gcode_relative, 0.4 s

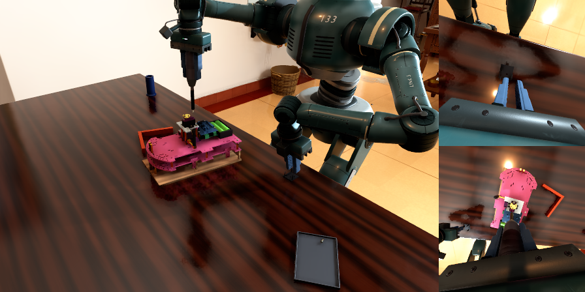R 487 -124 299, 0 0 -100, 34 -94 0, 31. L 327 161 54, -26 -1 -97, -3 100 0, 16. Base. Camera 1024 696 634, -53 -68 -51, -79 62 0

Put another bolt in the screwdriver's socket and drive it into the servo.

T1 G91 G1 X0.3 Y0.1 Z-10.2 A0.0 B0.0 C0.0 S0.2
